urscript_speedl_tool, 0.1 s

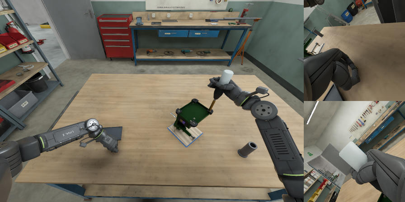R 257 295 426, -94 -2 34, 34 -3 94, 0, tips 14 43 99, 17 45 104, 4 35 100, -10 40 102, -24 56 92. L -222 673 291, 0 100 0, -94 0 35, 0, tips 15 -34 89, 16 -46 90, 5 -38 53, -9 -36 48, -18 -35 44. Base. Camera 669, 0 69 72, 100 0 0

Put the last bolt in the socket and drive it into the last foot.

speedl(in_tool([0.023, -0.067, 0.078, -0.02, 0.15, 0.43]), a=5) # right
rq_move(255) # right
set_thumb([0.000, 0.000, 0.000]) # right
set_index([0.000, 0.000, 0.000]) # right
set_middle([0.000, 0.000, 0.000]) # right
set_ring([0.000, 0.000, 0.000]) # right
set_little([0.000, 0.000, 0.000]) # right
speedl(in_tool([0.005, 0.003, -0.039, 0.00, 0.00, 0.00]), a=5) # left
rq_move(255) # left
set_thumb([0.000, 0.000, 0.000]) # left
set_index([0.000, 0.000, 0.000]) # left
set_middle([0.000, 0.003, 0.011]) # left
set_ring([0.000, 0.000, 0.000]) # left
set_little([0.000, 0.000, 0.000]) # left
set_base([0.000, 0.000, 0.00])
